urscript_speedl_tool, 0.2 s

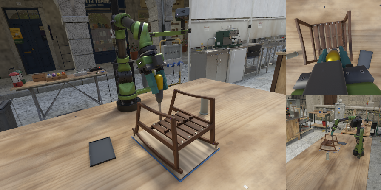R 47 169 510, 23 93 -29, -78 0 -63, 39. Camera 416, -3 35 94, 100 9 0

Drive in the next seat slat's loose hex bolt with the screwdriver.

speedl(in_tool([-0.004, 0.002, 0.010, 0.00, 0.00, 0.00]), a=5)
rq_move(177)
